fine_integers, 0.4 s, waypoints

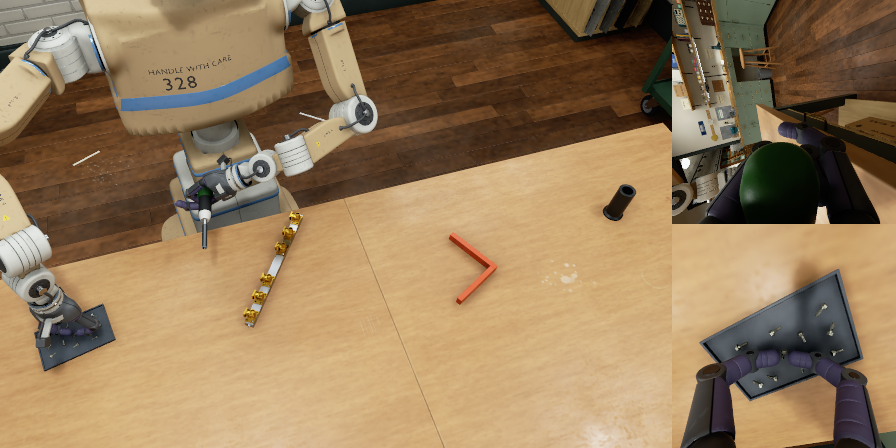R 449 -444 1, 0 0 -100, -40 -92 0, 8, tips 0 -12 130, 0 12 130. L 242 -152 66, -24 -87 -42, 11 41 -91, 0, tips 0 2 140, 0 19 73. Base. Camera 1150 -151 1131, -54 24 -81, 40 92 1
44896,-44366,91,-30737,6465,39,760,0,-1244,12961,0,1176,13019,24235,-15186,6588,-3332,-25132,15976,0,0,159,13994,0,1911,7288,0,0,0

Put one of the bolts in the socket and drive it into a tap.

44922,-44327,-43,-30737,6454,38,291,0,-924,12847,0,815,12850,24227,-15179,6590,-3203,-25171,15923,0,0,-428,13783,0,-1089,2038,-8,-59,0
